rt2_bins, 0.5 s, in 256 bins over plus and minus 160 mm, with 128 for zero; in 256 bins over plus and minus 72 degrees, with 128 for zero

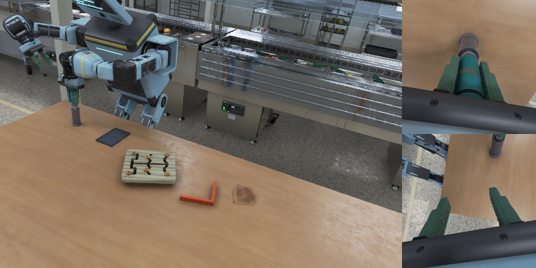R 362 -251 259, -19 54 -82, 94 33 0, 60. L 405 -34 137, 1 0 -100, 0 -100 0, 30. Base. Camera 1464 1087 838, -80 -32 -50, -43 90 11

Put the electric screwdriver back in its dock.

0 128 128 128 128 128 128 115 127 128 123 128 128 128 117 128 128 128
